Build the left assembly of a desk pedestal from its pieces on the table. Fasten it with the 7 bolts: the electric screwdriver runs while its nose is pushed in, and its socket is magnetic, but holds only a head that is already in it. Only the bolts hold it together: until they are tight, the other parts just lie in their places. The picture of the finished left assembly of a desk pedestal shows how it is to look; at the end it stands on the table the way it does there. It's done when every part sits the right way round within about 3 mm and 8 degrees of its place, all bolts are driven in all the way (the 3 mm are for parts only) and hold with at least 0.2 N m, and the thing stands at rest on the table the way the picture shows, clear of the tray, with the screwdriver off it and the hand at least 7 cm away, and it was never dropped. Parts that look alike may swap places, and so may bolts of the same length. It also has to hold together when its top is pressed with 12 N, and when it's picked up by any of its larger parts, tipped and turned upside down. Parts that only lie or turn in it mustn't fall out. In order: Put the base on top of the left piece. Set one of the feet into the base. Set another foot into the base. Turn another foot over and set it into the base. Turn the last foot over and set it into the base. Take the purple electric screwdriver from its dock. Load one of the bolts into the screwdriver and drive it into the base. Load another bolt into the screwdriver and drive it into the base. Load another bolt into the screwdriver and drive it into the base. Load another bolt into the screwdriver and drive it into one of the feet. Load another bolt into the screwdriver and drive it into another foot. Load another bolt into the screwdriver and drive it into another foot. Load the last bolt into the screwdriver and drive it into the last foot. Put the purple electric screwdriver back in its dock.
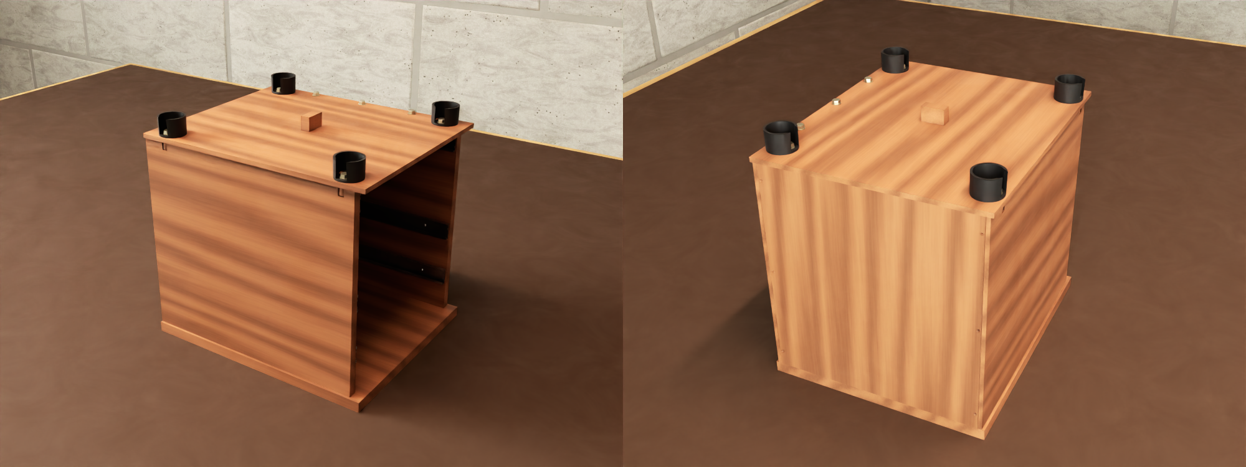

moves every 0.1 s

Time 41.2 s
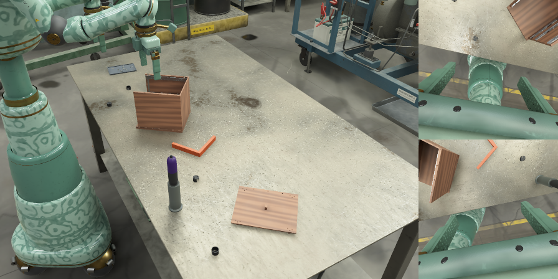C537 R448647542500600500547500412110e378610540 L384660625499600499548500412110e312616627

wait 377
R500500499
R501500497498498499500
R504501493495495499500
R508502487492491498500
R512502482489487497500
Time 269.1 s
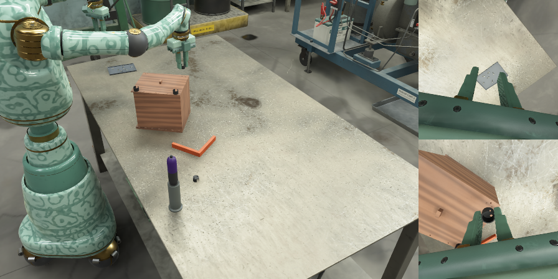C537 R468683624500600500580500560022e433629561 L366674697500600500415500552034e299635721

R501505500
R501505500
R501505500
R501505499
R501504499
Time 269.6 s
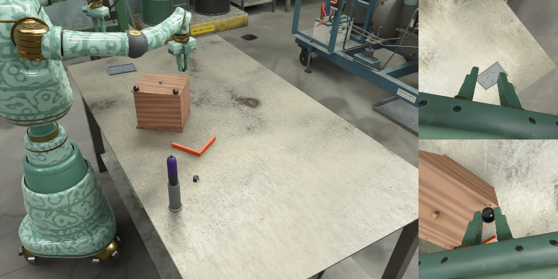C537 R469686624500600500580500560022e433631562 L366674698500600500415500552034e299635721

R501504499
R500505500
R500505500
R500505500
R500505499
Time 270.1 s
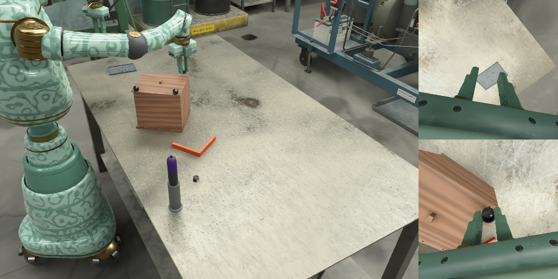C537 R469689624500600500580500560022e432632562 L366674698500600500415500552034e299635721

R500505499
R500505499
R500505500
R500505500
R500505500
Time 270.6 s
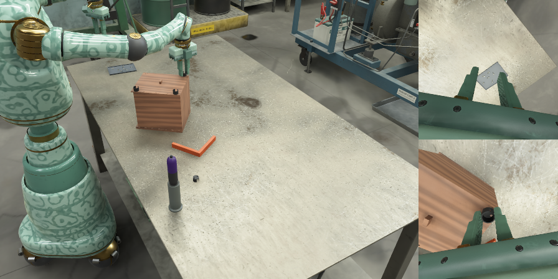C537 R469692624500600500580500560022e432634562 L366674698500600500415500552034e299635721

R499505500
R499505500
R499506500
R500500500500500500500
hold
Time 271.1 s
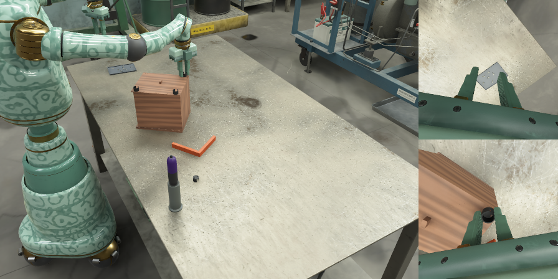C537 R469692624500600500580500560022e432634562 L365674697500600500415500552034e299635721

hold
hold
hold
hold
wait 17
R498501499
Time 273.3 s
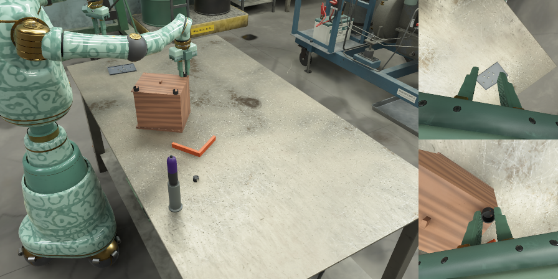C537 R470692624500600500580500560022e432634562 L365674698500600500415500552034e299635721

R497501498
R497502498
hold
R499502499
hold
R499502499
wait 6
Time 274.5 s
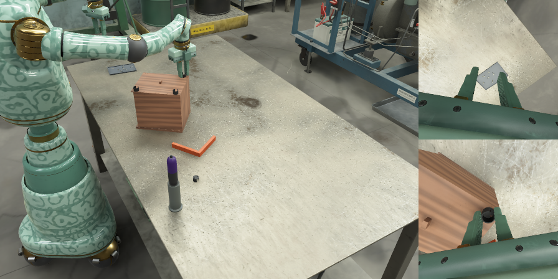C537 R469693624500600500580500560022e432635561 L365674698500600500415500552034e299635721

Re497509503
hold
hold
hold
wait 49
L500499500500500500505
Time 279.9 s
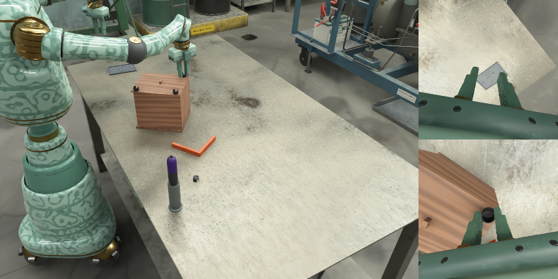C537 R469693624500600500580500560022e431636562 L365674698500600500415500552034e299635721

L502499497498497499500
R499500499500500500515 L504498493496494498497
L507498489493490497500
L511497486490486496500
R500499500 L513496483487482496500
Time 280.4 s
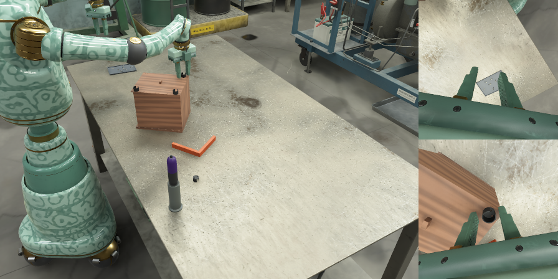C537 R469693624500600500580500560037e431637561 L369673693505599489407509536036e300636721

L515494481485480496500
R500492500 L515494479483479496500
R500483500 L516493479482479497500
R506481492500507500500 L515493479482479499500
R514488481500518501500 L515493479481479500500
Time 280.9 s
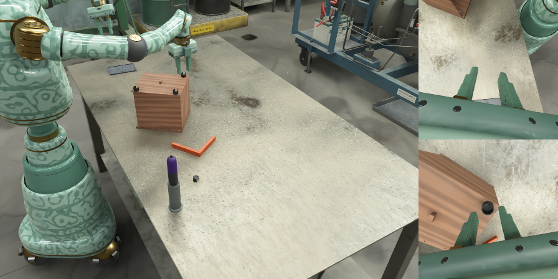C537 R470687622500600500584500554037e432634561 L377670682518592464402518495036e300638720

R523500469500525501500 L515493478481480501500
R527509463500527500500 L515493479481481501500
R529514458500527500500 L514493479480482502500
R531515456500527500500 L514493480479483503500
R528516455499527500500 L514493480478483505500
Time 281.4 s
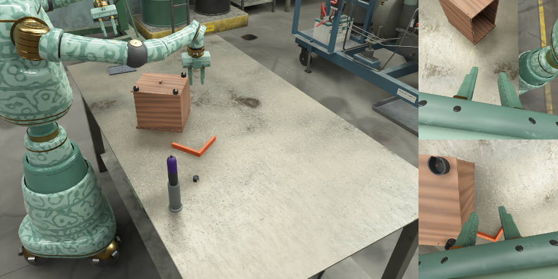C537 R485693602499600500600500508037e435635551 L385666671530576442409505459036e300642719

R523517454499527500500 L515493479478484505500
R517516453500528499500 L514492479478485506500
R511516452500528499500 L514491479478486507500
R505516451500527500500 L514490480477487508500
R501516450500527500500e497504457 L514491481476488508500
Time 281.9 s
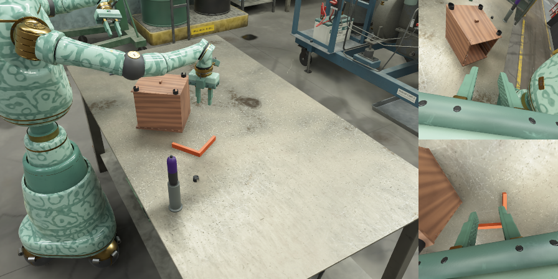C537 R492702577500600500592500460037e435638536 L393662661539553425424473441036e302647717

R497516449500527500500 L514491481476489509500
R494516449500526500500 L514492482476491509500
R493516449500526500500 L514491481476492510500
R493517449500526500500 L514492481476493510500
R494517449500526501500 L514491482476494510500
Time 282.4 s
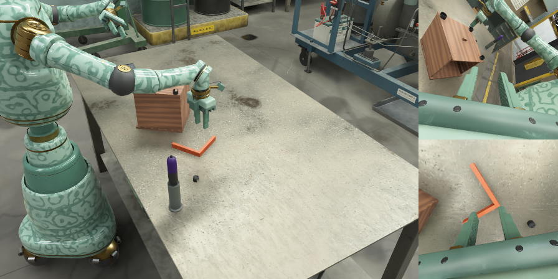C537 R489710551500600500563499422037e430640514 L401658651544525414441436451036e306656714

R495517448500526501500 L513491482476495511500
R496517447500526500500 L512492484478496510500
R495516447500526500500 L510494486481498509500
R494515448500527500500 L508495490485499507500
R493516449500527500500 L506496493489499505500
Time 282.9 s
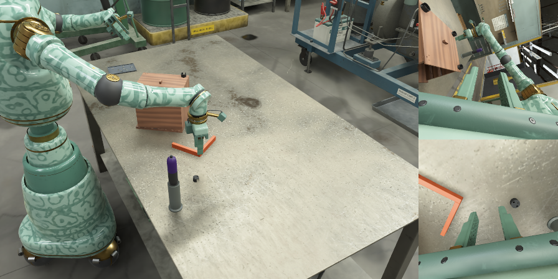C537 R487719524500600500519500402037e424641500 L407654644546503411455414474036e310664708

R494519453500526500500 L504497496494499502500
R495521459500524500500 L501498498
R497521472500518500500 L500499500499500500500
R498521488500510499500
R499515499500504499500
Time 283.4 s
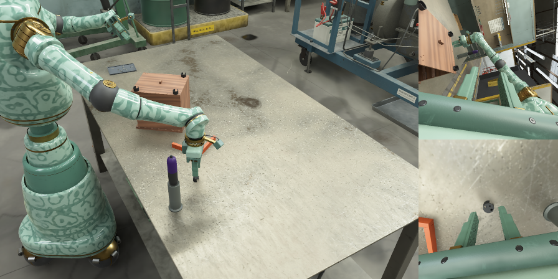C537 R485730509500600500487500401037e420644496 L407654643547500412457413477036e311665707

hold
hold
hold
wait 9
R499503500500501500500
R498509500
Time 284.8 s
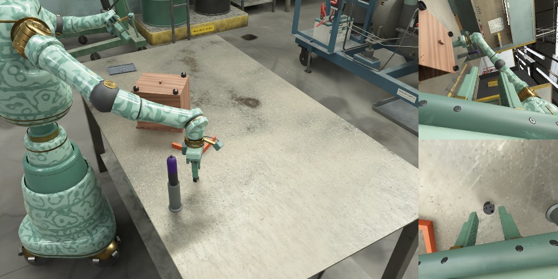C537 R485731509500600500487500401037e421645497 L407654643547500412457413477036e311665707

R497513500500501500500
R498514500500501500500
R499513499
R500512500
R500508500
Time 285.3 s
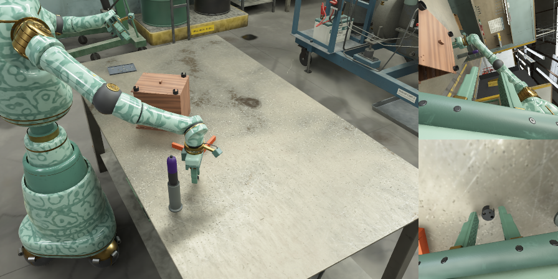C537 R484738509500600500485500401037e421649500 L407654643547500412457413477036e311665707

hold
hold
R500499500500500500464
hold
R500500500
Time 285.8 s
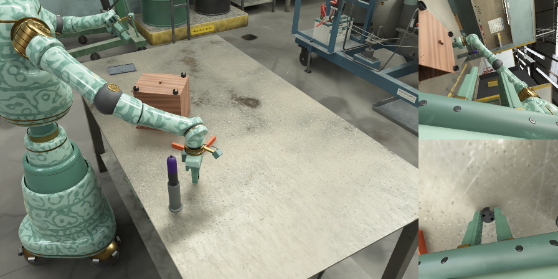C537 R484739509500600500485500401022e421649501 L407654643547500412457413477036e311665707

hold
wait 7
R499499500
R499491499
R499480500501501501500e500485489
R494471511505502503500
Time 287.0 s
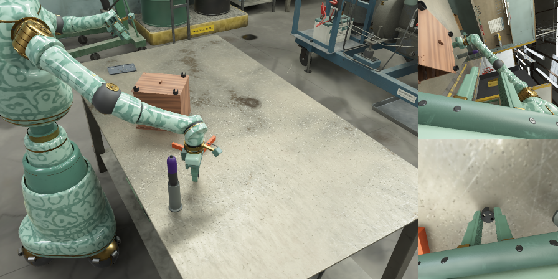C537 R484735509500600500485500401022e421647499 L407654643547500412457413477036e311665707

R486467524510503506500
R480465534513504507500
R477464539514504508500
R476464541514504509500
R477463542514503509500
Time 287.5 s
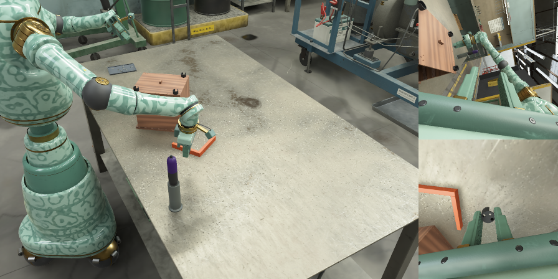C537 R475718525490597521477518404022e418638490 L407654643547500412456413477036e311665707

R478463541514503509500
R478462540514504510500
R477463540514504510500
R476464541513503510500
R475466542513503510500
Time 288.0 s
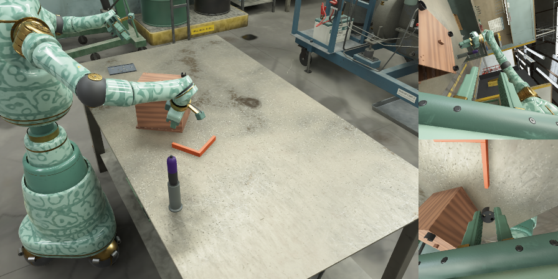C537 R463699546477587543468535412022e416633486 L407654643547500412457413477036e311665707

R474467543514503510500
R474469544514503510500
R475471544513503510500
R474473545513503510500
R473474546513503510500e504501504
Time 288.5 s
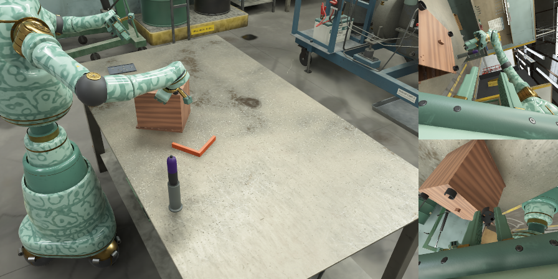C537 R450684568466571562456547423022e416633486 L407654643547500412457413477036e311665707

R473476547513503511500
R474478547513503511500
R474478548513502511500
R474478548513502510500
R473479548513502510500
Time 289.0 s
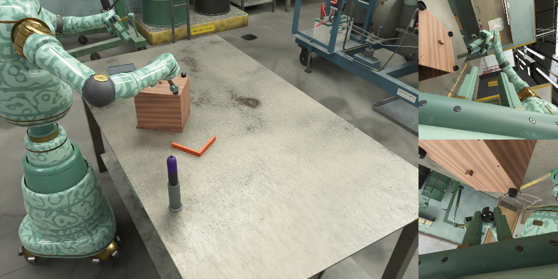C537 R437673592458549577444552436022e419637491 L407654643547500412457413477036e311666707

R474480548513502510500
R474479547513502511500
R474479547512502511500e505525523
R472479546512502511500e501532526
R472480545512501511500e498536529
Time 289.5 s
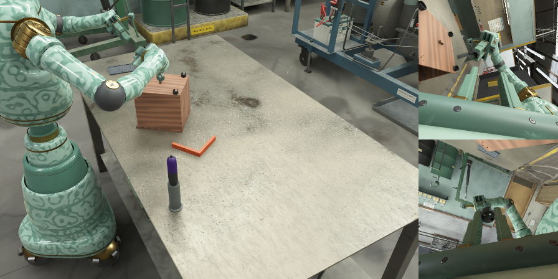C537 R423662616453523585432553449022e422648502 L407654644547500412457413477036e311665707

R474480542512501510500e496536531
R477482540511501510500
R482485532509501508500
R488489523507501506500
R494494512
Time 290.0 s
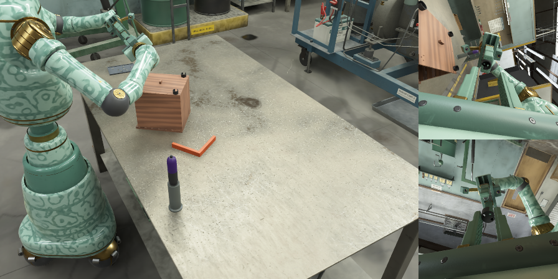C537 R412654634452501588424550458022e421661516 L407654644547500412457413477036e311665707

hold
hold
R499500500
hold
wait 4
L501500497
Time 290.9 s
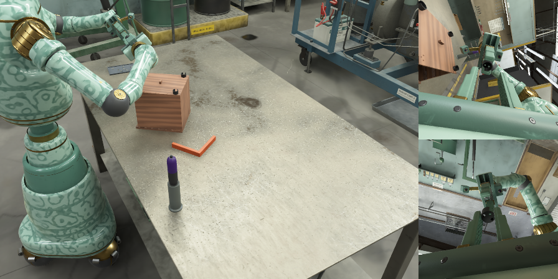C537 R412654635453500588424550459022e421662517 L407654644547500412457413477036e311665707

L504501489
L508501483
L509500481
L508499484
L507499486
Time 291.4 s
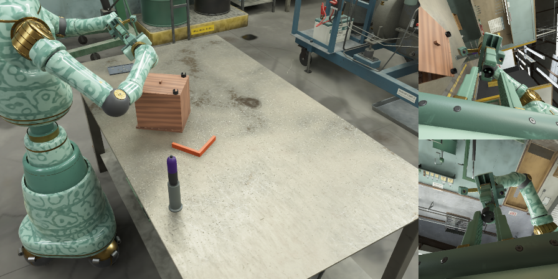C537 R412654635453500588424550459022e421662517 L411654636546500411456413477036e316667704

L506499489
hold
hold
L499500500
L499500499500500500464
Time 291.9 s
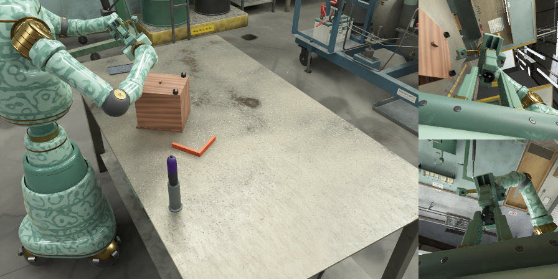C537 R412654636453500588424550459022e421662517 L413654633547500412457413477036e318668703

hold
hold
hold
hold
L500499500
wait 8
R499500500500500500515
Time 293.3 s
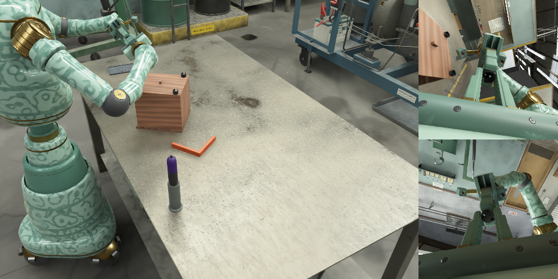C537 R412654635453500588423550459024e421662517 L413654633547500411457413477021e319668703

R499500500500500500513
hold
hold
R501499498
R505499491
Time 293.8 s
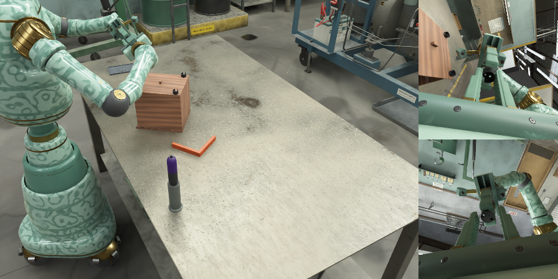C537 R412654635453500588423549459035e421662517 L413654633547500411457413477021e319668703

R510499482500500499505
R516500470498500496500e495494477
R519502460497500491500e492493472 L499500500
R519504455495499486500 L495500507501500500500
R517504453494498483500 L492500514502500500500
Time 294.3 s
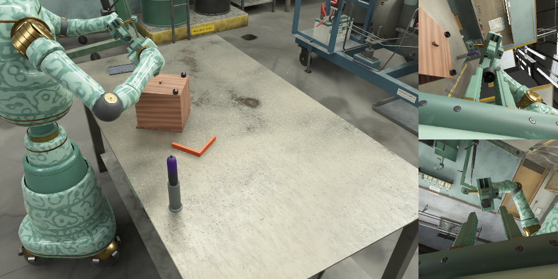C537 R421655617453512588432558456040e418658504 L412654635547501412457413476021e318667704

R515505451493497482500 L492501515507500499500
R514507449493497482500 L494503511513501499500
R515507449493496482500 L499507504518501500500
R516508450492495482506 L504510499519502500500
R517508450492494482500 L507512496519502500500
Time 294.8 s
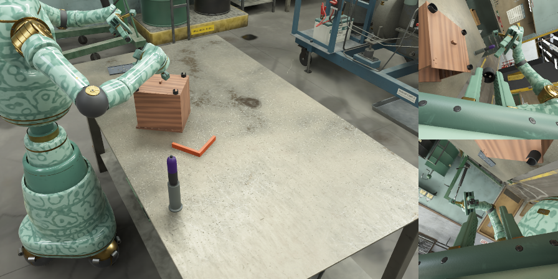C537 R429659591456537582455570444046e413643487 L411658638545523414455422456021e318660709

R517508449492494482500 L508513496519503500500
R516508449492494482500 L508512495520503500500
R516507451492493483500 L508512495519503500500
R517507450492492483500 L508512495519504500500
R518507449491491483500 L508512495519505500500
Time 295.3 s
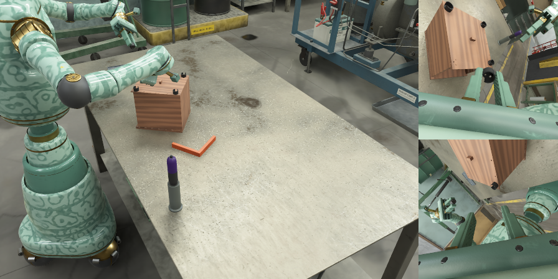C537 R438663565463560571485571431046e407629477 L415665636540551424451441436021e328651711

R517507448491491484500 L508511495519505501500
R517508447491491484506 L508512495519505501500
R517507447491490485500 L508512496518506501500
R517507447490490485500 L508512496518507502500
R517507447490489486500 L507512496518507502500
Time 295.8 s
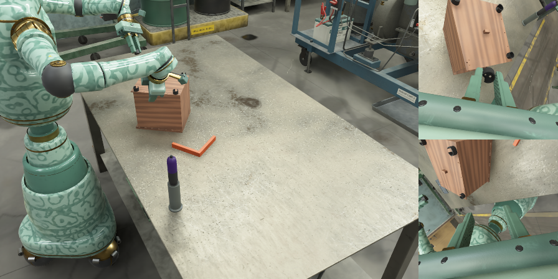C537 R447666538471579554516559421052e401617472 L420671634530574440445463426021e342644707

R517507446490489486500 L507511496518507502500
R517506446489489486500 L507511496518507503500
R517506447489488487500 L507510496518508503500
R516506447489488488500 L507510497517508503500
R517507447488488488505 L507510497516508504500
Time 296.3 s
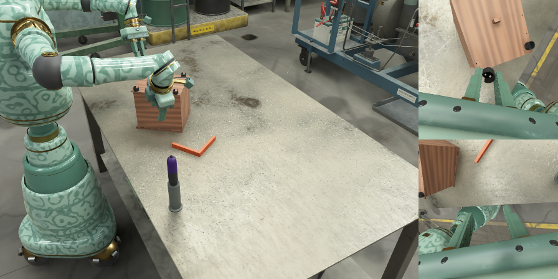C537 R456670511482592534543538419052e398610470 L424677632519591462436483425021e356635700

R517507447488487488500 L506510497516509505500
R518506447488487489500 L506510497517509505500
R518504447488487490500 L507510497516509505500
R517504447487487491500 L507510497516509505500
R515506452487488491500 L505509498515509506500
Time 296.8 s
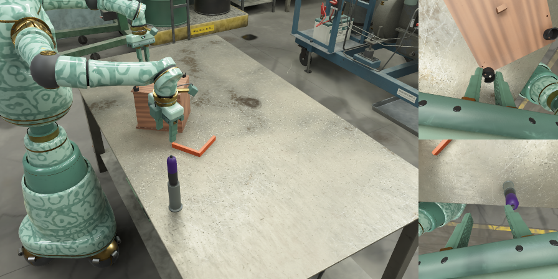C537 R465672484494599511566513426057e397609470 L427683630506599488425496434021e368629686

R512510460488488492500 L503509500514508506500
R507514475491491495500 L501510501510506504500
R504517489495495497500 L499510501506504502500
R501513498 L499506501
R500505500499500499500
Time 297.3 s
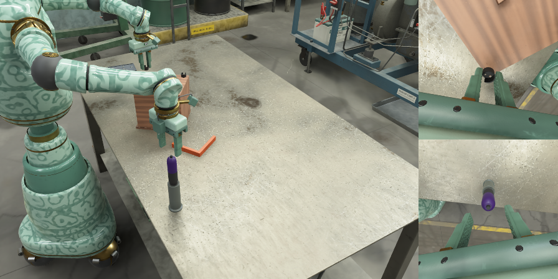C537 R468679475499600501574501433057e397610470 L428687631500600500420500440021e373627678

L499500500500500500500
hold
hold
L500499500
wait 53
L500502500
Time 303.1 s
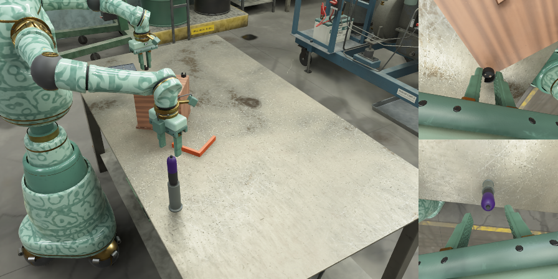C537 R468679475500600500574500433057e397610470 L428687631499600500420500440021e373627678

L500504500
L500505500
L500505500
L501505500
L501505499500499500500
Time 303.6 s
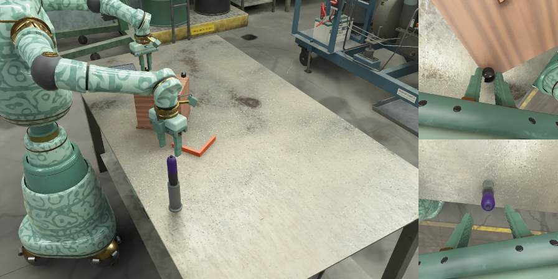C537 R468679475500600500574500433057e397610470 L428690631499600500420500440021e373629677

L500504499
L499505500
L499505501
L499505500
L499505500
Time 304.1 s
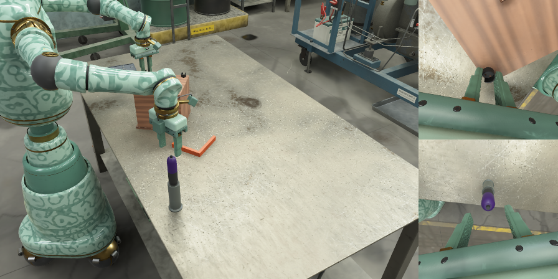C537 R468679475500600500574500433057e397610470 L428693631499600500420500439021e373631677

L499504500
L499503500
hold
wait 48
L500501500500500501514
L500501500500500501511
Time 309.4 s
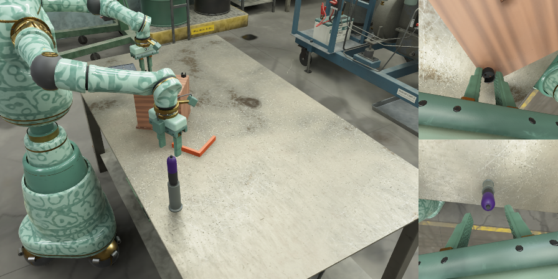C537 R468679475500600500574500433057e397610470 L428693631499600500420500439035e373631677

hold
L499499500
hold
L499492500
L500483500500500499494
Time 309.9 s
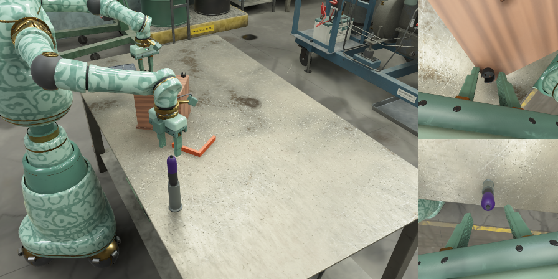C537 R468679475500600500574500433057e397610470 L428692631499600500420499439032e373630677

L497481507500503499500
L491486519500507500500
L484497532500509501500
L480508541500510501500
L478515545500510500500
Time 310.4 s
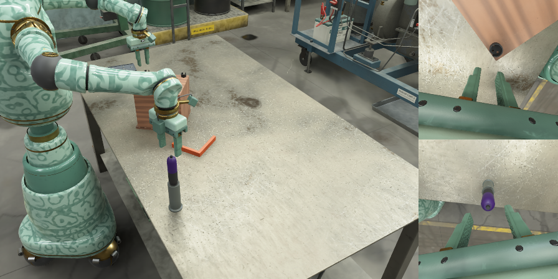C537 R468679475500600500574500433057e397610470 L423688642499600501414500449026e367629688

L478516547500510500494
L478516546500510501500
L477517546500510501500
L476518545500510500500
L476516546500510500500
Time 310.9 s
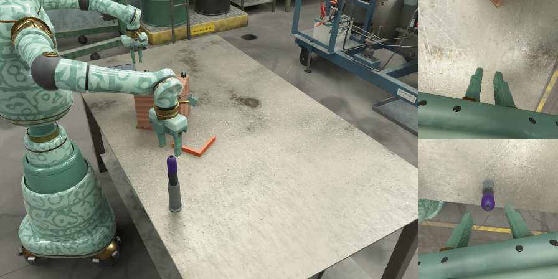C537 R468679475500600500574500433057e397610470 L411697666500600500406500466020e350635705

L477515546500510500500
L478515547501510500494
L477516546501510500500
L477516546500509500500
L477516545500509501500
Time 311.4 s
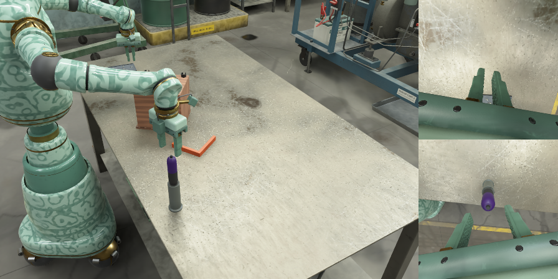C537 R468679475500600500574500433057e397610470 L399705690500600500401500483014e331640714

L478516545500510500500
L478517545500510500500
L477517546501510500495
L477517545501510500500
L477517545500510500500
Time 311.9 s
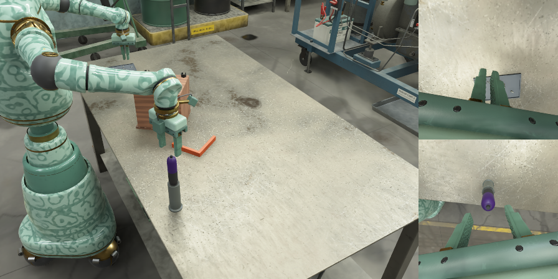C537 R468679475500600500574500433057e397610470 L388714713500600500400500501009e317642718

L477517546500510500500
L476516547501510500500
L477515544501510499500
L479515540500509499500
L485517528500507500500
